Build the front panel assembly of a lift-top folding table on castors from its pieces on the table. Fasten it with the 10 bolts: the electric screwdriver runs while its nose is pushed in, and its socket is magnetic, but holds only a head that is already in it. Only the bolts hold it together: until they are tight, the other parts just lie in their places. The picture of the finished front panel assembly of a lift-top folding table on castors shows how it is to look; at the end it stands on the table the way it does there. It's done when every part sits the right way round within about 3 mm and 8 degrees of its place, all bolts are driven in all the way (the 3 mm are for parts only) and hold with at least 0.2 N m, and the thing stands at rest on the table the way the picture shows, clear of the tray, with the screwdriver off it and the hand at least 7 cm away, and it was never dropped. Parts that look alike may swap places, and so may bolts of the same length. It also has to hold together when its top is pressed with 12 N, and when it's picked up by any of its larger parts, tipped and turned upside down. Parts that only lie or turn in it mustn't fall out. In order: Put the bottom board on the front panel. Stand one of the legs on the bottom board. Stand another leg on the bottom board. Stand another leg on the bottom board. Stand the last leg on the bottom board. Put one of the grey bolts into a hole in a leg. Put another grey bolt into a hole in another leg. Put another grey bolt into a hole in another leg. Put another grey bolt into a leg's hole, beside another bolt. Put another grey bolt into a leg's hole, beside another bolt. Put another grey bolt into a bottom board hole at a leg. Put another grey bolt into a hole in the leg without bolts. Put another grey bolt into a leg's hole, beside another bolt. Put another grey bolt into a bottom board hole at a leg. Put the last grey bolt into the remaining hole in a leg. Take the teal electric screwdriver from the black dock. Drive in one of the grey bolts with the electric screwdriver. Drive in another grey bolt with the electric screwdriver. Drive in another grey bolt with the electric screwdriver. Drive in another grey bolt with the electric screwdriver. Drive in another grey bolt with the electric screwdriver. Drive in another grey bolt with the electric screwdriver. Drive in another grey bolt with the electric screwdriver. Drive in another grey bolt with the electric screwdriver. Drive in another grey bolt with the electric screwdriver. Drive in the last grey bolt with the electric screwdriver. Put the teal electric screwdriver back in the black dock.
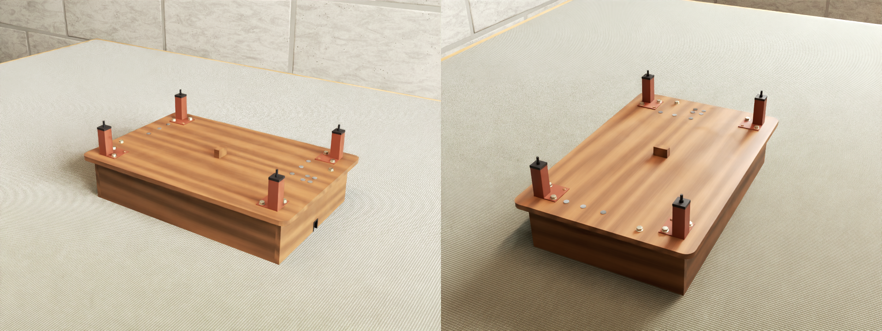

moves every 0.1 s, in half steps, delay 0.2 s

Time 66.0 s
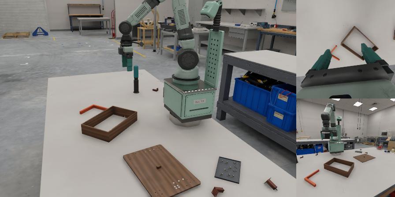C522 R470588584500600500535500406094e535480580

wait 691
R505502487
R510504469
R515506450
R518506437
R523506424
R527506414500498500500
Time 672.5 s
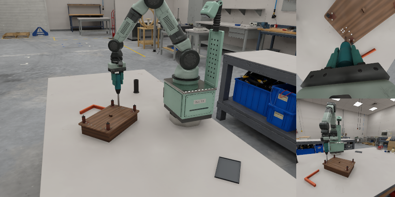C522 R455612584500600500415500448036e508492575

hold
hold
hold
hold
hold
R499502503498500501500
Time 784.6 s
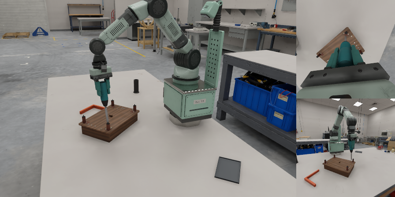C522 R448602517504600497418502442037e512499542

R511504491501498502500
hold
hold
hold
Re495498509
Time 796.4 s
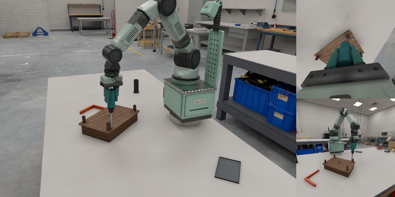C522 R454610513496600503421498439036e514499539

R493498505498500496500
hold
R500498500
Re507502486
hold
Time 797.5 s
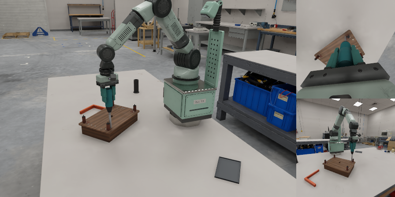C522 R452610514500600500420501439036e511500539

R501510502
hold
R501508502
hold
R500508500
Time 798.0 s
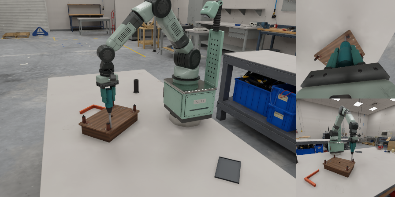C522 R452611514500600500420500439036e511501539

hold
R501508502
R501508502
hold
hold
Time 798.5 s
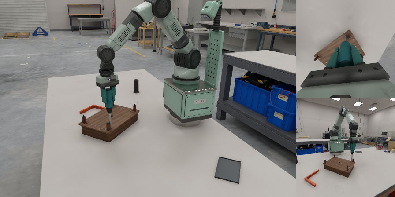C522 R452611514501600500420500439036e510501539

R501508502
hold
R501508502
hold
hold
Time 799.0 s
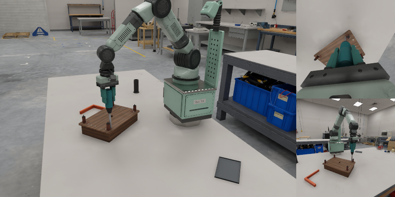C522 R452611514500600500420500439036e510501539

hold
R501508502
hold
R500508500
hold
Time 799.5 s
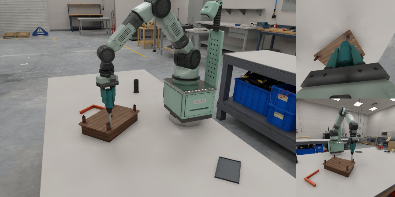C522 R452611514500600500420500439036e510501539

hold
R501508502
hold
hold
hold
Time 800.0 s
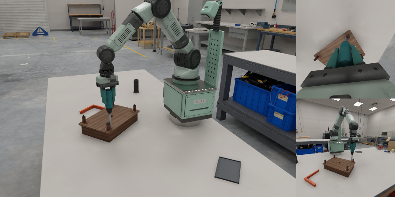C522 R452611514500600500420501439036e510501539

R501508502
hold
hold
R500508500
hold
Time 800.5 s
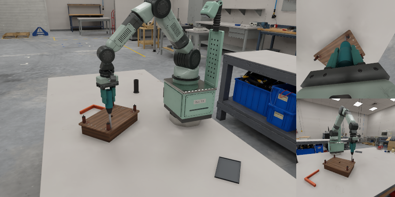C522 R452612514500600500420500439036e510501539

R501508502
hold
hold
R500508500
hold
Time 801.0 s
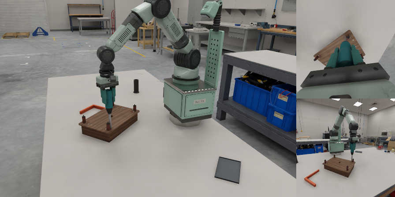C522 R452612514500600500420500439036e510501539

hold
hold
R503508501
R501510502
hold
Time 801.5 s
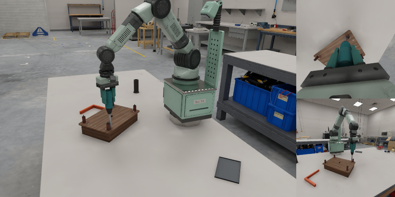C522 R452612514500600500420501439036e510501539

R500498500500500500500
hold
hold
hold
hold
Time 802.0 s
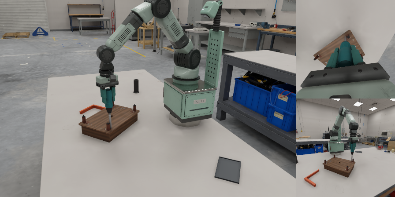C522 R452611514501600500421501439036e510501539

hold
hold
hold
R500500500
R500498500
R500498500
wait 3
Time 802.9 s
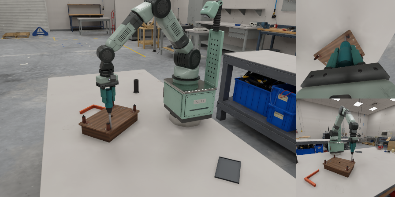C522 R452611514501600500421501439036e510501539

hold
hold
hold
hold
hold
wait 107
